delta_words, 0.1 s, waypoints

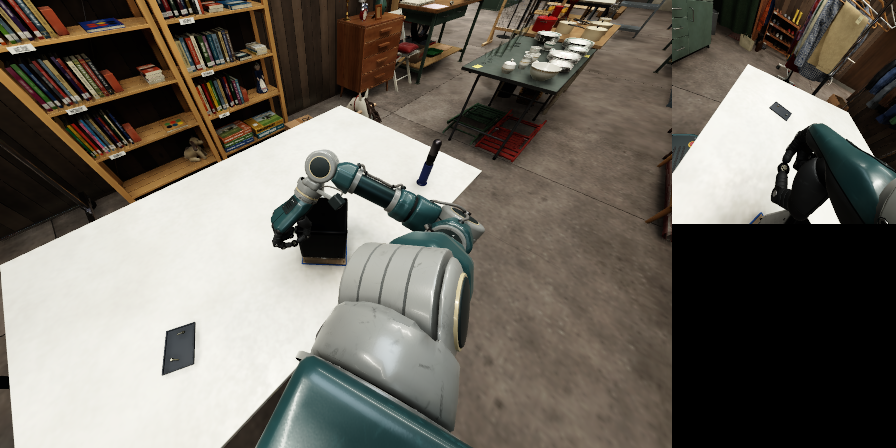R -111 501 318, 2 99 -15, -88 -6 -47, 6, tips 18 31 106, 18 59 108, 6 44 71, -10 41 63, -21 39 57. Base. Head -64 52. Camera 714, 0 79 61, 100 0 0

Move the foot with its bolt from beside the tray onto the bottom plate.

R right 31 up 5 away 19 ccw 1 close 2t500501500i500498498m500500501r500500501l499500501 B500500500 E502500
